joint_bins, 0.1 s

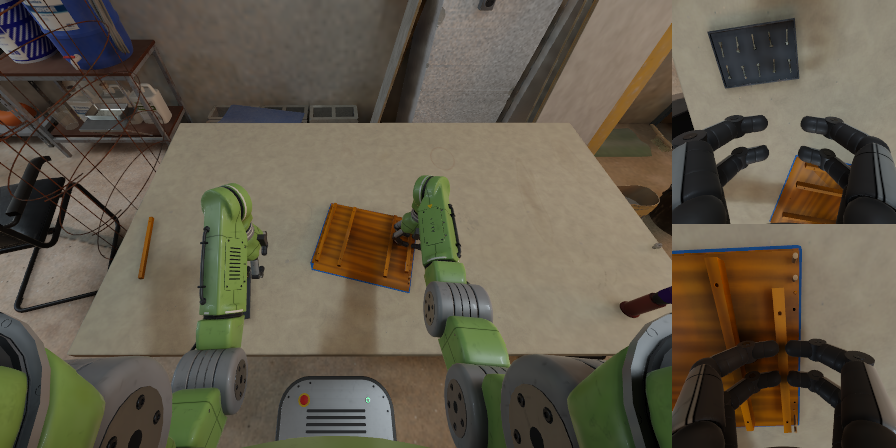R joints 5 8 41 42 145 109 -115, 560 -239 787, 0 0 -100, -26 -96 0, 5, tips 18 -12 129, 18 9 129, -18 11 129, -18 -11 129. L joints 3 -22 58 76 122 146 -62, 442 215 881, 0 0 -100, 100 0 0, 32, tips 18 24 130, 18 -24 130, -18 -24 131, -18 24 131. Torso joints 737. Base. Head 0 56. Camera 104 0 1571, 56 0 -83, 0 -100 0

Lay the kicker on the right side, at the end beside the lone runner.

129 126 129 130 128 127 128 0 128 128 128 128 128 128 128 128 128 128 128 128 128 128 128 128 128 128 128 64 128 128 128 128 128 128 128 128 128 128 128 128 128 128 128 128 128 128
